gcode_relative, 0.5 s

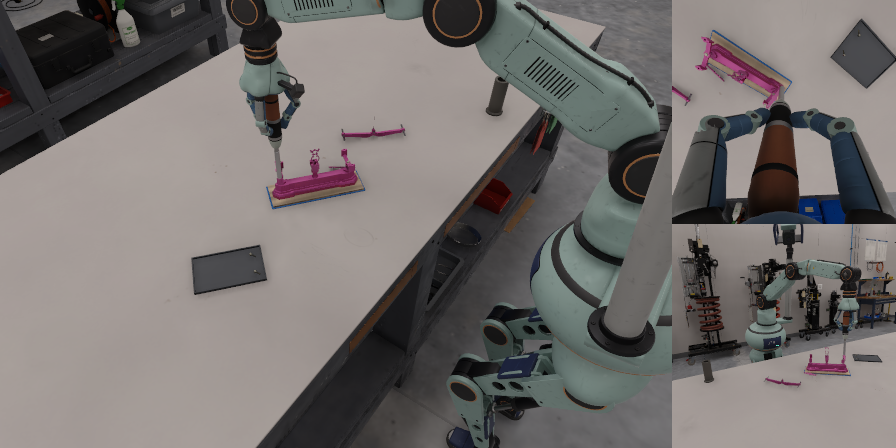R 613 185 225, -1 0 -100, 56 83 -1, 22, tips 0 -26 145, 14 7 143, -14 7 143. Base. Camera -13 787 836, 42 -55 -73, -80 -60 -1

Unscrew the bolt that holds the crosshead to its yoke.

G91 G1 X-5.1 Y1.3 Z0.0 A0.2 B0.0 C48.8 S7.3
